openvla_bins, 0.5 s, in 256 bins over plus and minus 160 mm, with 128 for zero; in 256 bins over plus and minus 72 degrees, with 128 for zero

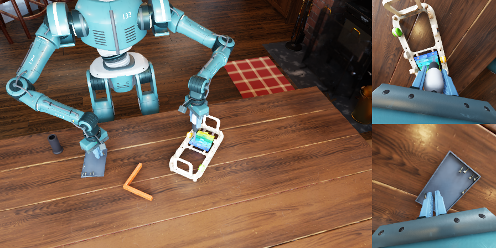R -388 135 1306, -2 69 72, -61 56 -56, 7. L 41 -8 1274, -2 69 72, -55 -62 57, 34. Base. Camera 1074, 2 -69 -72

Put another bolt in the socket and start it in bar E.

126 132 136 128 128 128 20 128 128 128 128 128 128 0 128 128 128
